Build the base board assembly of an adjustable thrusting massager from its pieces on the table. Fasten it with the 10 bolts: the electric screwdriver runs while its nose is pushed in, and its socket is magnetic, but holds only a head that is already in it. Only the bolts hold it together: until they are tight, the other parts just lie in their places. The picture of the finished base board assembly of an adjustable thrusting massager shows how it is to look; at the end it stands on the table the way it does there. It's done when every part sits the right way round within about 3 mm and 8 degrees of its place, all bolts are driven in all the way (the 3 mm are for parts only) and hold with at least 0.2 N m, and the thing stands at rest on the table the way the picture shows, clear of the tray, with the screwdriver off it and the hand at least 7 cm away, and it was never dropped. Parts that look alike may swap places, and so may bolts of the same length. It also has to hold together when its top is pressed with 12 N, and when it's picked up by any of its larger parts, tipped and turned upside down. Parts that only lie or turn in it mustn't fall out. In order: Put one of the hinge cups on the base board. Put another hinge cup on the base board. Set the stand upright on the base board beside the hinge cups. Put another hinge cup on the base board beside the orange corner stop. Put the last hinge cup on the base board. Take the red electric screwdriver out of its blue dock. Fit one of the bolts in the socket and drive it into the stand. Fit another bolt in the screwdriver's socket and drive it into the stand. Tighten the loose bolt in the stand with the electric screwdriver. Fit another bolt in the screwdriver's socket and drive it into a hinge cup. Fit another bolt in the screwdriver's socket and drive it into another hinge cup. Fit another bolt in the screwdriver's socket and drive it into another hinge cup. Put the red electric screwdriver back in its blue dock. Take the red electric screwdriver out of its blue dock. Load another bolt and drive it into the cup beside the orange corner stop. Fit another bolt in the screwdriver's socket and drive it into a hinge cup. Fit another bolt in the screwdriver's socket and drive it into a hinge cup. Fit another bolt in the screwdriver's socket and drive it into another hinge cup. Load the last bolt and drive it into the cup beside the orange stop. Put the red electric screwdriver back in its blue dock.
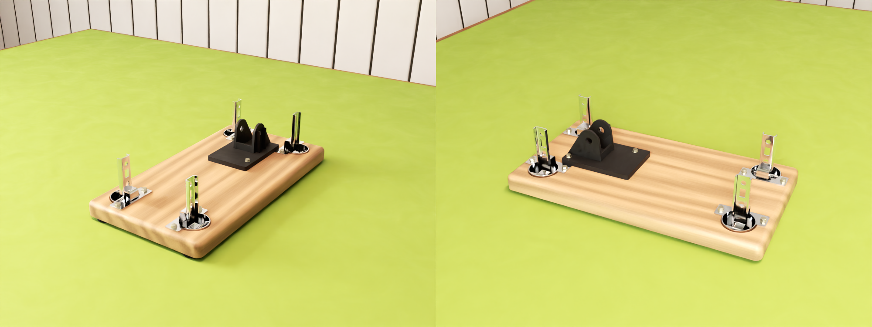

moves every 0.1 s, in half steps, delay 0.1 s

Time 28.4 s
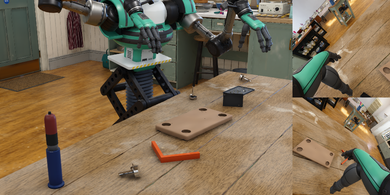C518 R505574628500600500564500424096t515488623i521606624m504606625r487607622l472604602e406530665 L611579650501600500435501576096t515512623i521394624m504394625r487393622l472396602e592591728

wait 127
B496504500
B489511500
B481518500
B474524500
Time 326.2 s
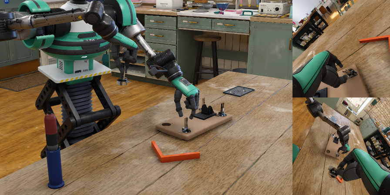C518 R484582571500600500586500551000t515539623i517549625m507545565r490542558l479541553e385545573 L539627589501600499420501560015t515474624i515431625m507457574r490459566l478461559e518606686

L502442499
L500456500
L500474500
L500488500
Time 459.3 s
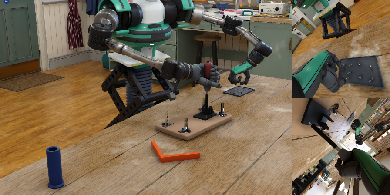C518 R577605613593511464533523591000t535562603i520536570m506535571r491530567l478529567e457567649 L616640718502600507597500476004t517467606i518440608m506457574r490460566l479461559e619575783

Rl501510478
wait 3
Rl500509478
hold
Rm499507483
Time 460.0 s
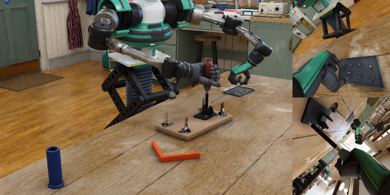C518 R577605613593511464533523591000t535562603i520536570m505535571r491530567l478529567e457566649 L616640718502600507597500476004t517467606i518440608m506457574r490460566l479461559e619575783

hold
Rl500509478
hold
hold
hold
hold
Rl499509478
hold
Rm500507483
hold
hold
Rl500509478
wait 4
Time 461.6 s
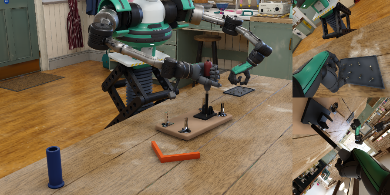C518 R577605613593511464533523591000t535562603i520536570m505535571r491530567l478529567e457566649 L616640718502600507597500476004t517467606i518440608m506457574r490460566l479461559e619575783

hold
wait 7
Rl501510478
hold
hold
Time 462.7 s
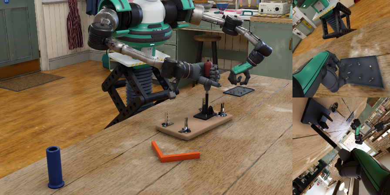C518 R577605613593511464533523591000t535562603i520536570m505535571r491530567l479529567e457566649 L616640718502600507597500476004t517467606i518440608m506457574r490460566l479461559e619575783

hold
R501496502l500509478
R502494503
R503494505
R501494502
hold
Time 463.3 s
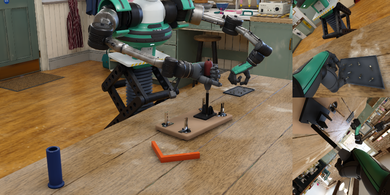C518 R577604613593511464533523591000t535562603i520536570m505535571r491530567l479529567e457566649 L616640718502600507597500476004t517467606i518440608m506457574r490460566l479461559e619575783

hold
Rm500507484l499509478
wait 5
Rl500509478
hold
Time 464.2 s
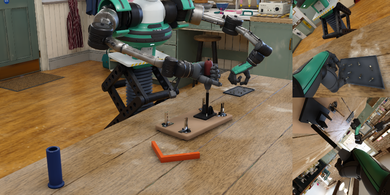C518 R577604613593511464533523591000t535562603i520536570m505535571r491530567l478529567e457566649 L616640718502600507597500476004t517467606i518440608m506457574r490460566l479461559e619575783

hold
hold
Rm500507483
hold
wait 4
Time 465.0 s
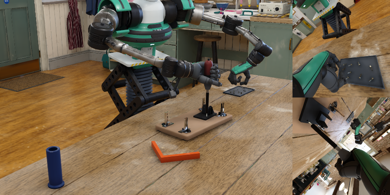C518 R577604613593511464533523591000t535562603i520536570m506535571r491530567l478529567e457566649 L616640718502600507597500476004t517467606i518440608m506457574r490460566l479461559e619575783

hold
hold
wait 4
Rl501510478
hold
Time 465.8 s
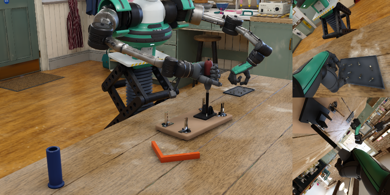C518 R577604613593511464533523591000t535562603i520536570m506535571r491530567l478529567e457566649 L616640718502600507597500476004t517467606i518440608m506457574r490460566l479461559e619575783

hold
hold
Rl500509478
hold
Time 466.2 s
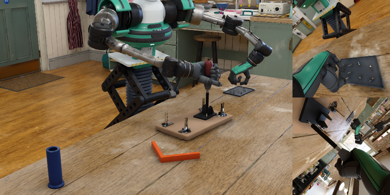C518 R577604613593511464533523591000t535562603i520536570m506535571r491530567l479529567e457566649 L616640718502600507597500476004t517467606i518440608m506457574r490460566l479461559e619575783

hold
hold
hold
Rl499509478
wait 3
Rr498511483
hold
hold
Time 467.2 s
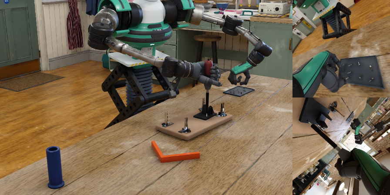C518 R577604613593511464533523591000t535562603i520536570m506535571r491530567l478529567e457566649 L616640718502600507597500476004t517467606i518440608m506457574r490460566l479461559e619575783

Rl500509478
hold
hold
R501498502
R504502502
R505504504
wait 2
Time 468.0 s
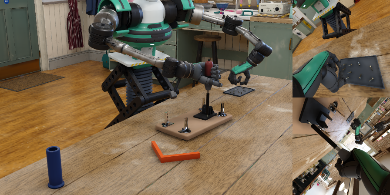C518 R578605613593511464533523591000t535562603i520536570m506535571r491530567l478529567e457566649 L616640718502600507597500476004t517467606i518440608m506457574r490460566l479461559e619575783

R498498501
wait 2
R500498500r499511483
hold
Rl501510478
hold
R500500500
R499502503
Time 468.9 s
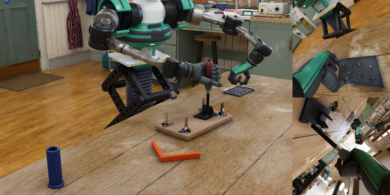C518 R578605613593511464533523591000t535562603i520536570m506535571r491530567l479529567e457566649 L616640718502600507597500476004t517467606i518440608m506457574r490460566l479461559e619575783

R499502503l500509478
hold
R500502500
hold
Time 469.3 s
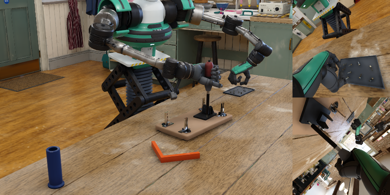C518 R578605614593511464533523591000t535562603i520536570m506535571r491530567l479529567e457567649 L616640718502600507597500476004t517467606i518440608m506457574r490460566l479461559e619575783

R498498501l500509478
hold
hold
Rm499507483
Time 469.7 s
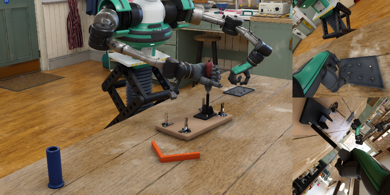C518 R578605614593511464533523591000t535562603i520536570m506535571r491530567l479529567e457567649 L616640718502600507597500476004t517467606i518440608m506457574r490460566l479461559e619575783

Rl499509478
hold
hold
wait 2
R499496498
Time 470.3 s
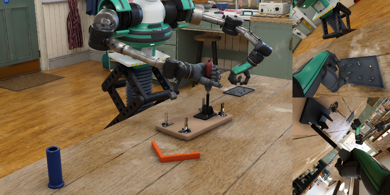C518 R578605614593511464533523591000t535562603i520536570m505535571r491530567l478529567e457567649 L616640718502600507597500476004t517467606i518440608m506457574r490460566l479461559e619575783

R495494496l500509478
Rm500507483
hold
R501500502
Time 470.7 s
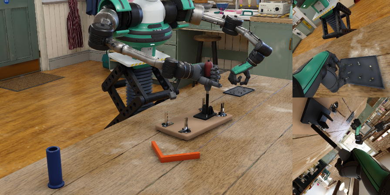C518 R577605613593511464533523591000t535562603i520536570m505535571r491530567l478529567e457566649 L616640718502600507597500476004t517467606i518440608m506457574r490460566l479461559e619575783

hold
R500502500
R498502501
R498502501
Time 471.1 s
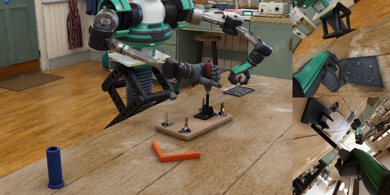C518 R577605613593511464533523591000t535562603i520536570m505535571r491530567l478529567e457567649 L616640718502600507597500476004t517467606i518440608m506457574r490460566l479461559e619575783

hold
hold
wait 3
Rl501510478
R498500501
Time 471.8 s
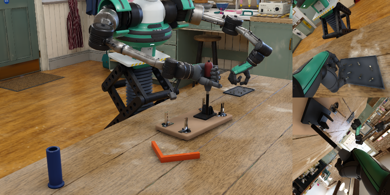C518 R577605613593511464533523591000t535562603i520536570m505535571r491530567l478529567e457567649 L616640718502600507597500476004t517467606i518440608m506457574r490460566l479461559e619575783

R498496501
hold
Rm500507483
Rl500509478
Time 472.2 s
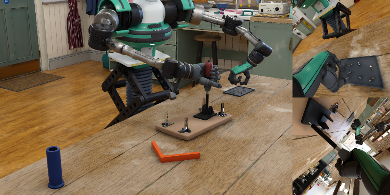C518 R577605613593511464533523591000t535562603i520536570m505535571r491530567l479529567e457567649 L616640718502600507597500476004t517467606i518440608m506457574r490460566l479461559e619575783

hold
R500500500
R500502500
Rl499509478
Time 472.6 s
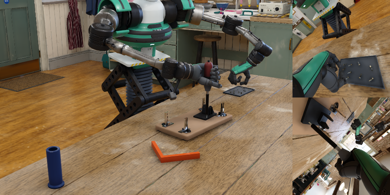C518 R577605613593511464533523591000t535562603i520536570m505535571r491530567l479529567e457567649 L616640718502600507597500476004t517467606i518440608m506457574r490460566l479461559e619575783

Rr498511483
R500502500
hold
hold
